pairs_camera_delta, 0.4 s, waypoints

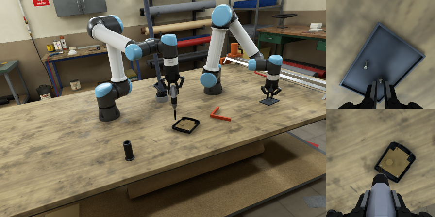R 57 -98 1169, 10 89 44, 100 -8 -6, 31. L 747 -86 1476, 17 78 60, -89 -13 43, 11. Camera 684, -9 -89 -45

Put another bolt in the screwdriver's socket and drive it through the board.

R: position x=+0 y=-1 z=-1 grip=-10 | L: position x=+0 y=+2 z=+1
